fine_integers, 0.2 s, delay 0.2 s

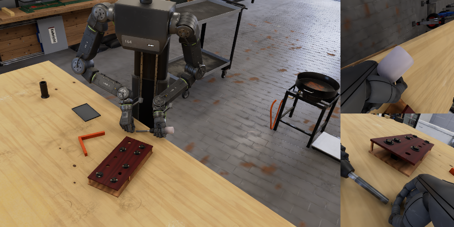R 308 29 758, 0 38 -93, 100 0 0, 0, tips 15 34 90, 17 43 91, 6 37 57, -9 35 50, -18 34 46. L 361 185 812, 99 4 11, -8 -42 91, 0, tips 30 -55 85, 17 -31 58, 5 -29 58, -8 -26 55, -18 -25 53. Base. Camera 1541 431 1787, -81 -14 -57, -22 97 8
30822,2904,75813,-20047,-20142,-3928,0,1496,3379,9010,1651,4346,9117,556,3664,5715,-856,3463,5046,-1801,3384,4576,36112,18511,81232,14087,9467,16065,0,2977,-5490,8534,1662,-3071,5849,462,-2927,5845,-770,-2558,5533,-1799,-2478,5312,0,0,0

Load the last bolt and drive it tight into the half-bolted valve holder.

30820,2893,75816,-20046,-20141,-3928,0,1560,3665,8901,1636,3939,8913,559,3760,5398,-856,3563,4846,-1827,3459,4472,36170,17649,81224,14138,9373,16150,0,2780,-5794,8358,1763,-3873,4551,380,-3724,4841,-770,-3458,4333,-1857,-3294,3820,6,-7,2
